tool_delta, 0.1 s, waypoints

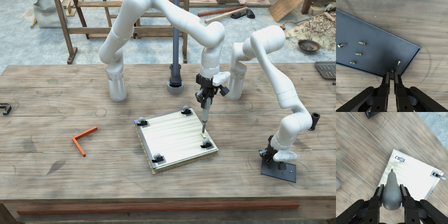R 165 796 904, 3 100 -3, -72 0 -69, 34. L 451 1022 779, -2 97 24, -100 0 -9, 8. Camera 1812, 0 69 73, 100 0 0

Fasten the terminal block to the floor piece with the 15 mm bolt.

R502501500501501500490 L500499501500500500501
